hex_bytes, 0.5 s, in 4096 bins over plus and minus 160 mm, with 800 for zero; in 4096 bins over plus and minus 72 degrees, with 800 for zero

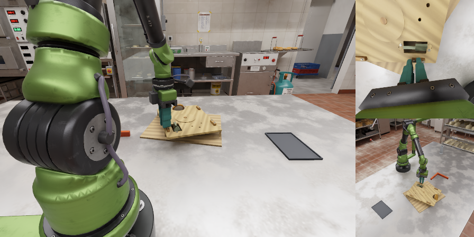R -46 255 509, 0 100 0, 45 0 -89, 11. Camera 314, -1 43 90, 100 1 0

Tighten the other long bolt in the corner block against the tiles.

800800800800800800F59
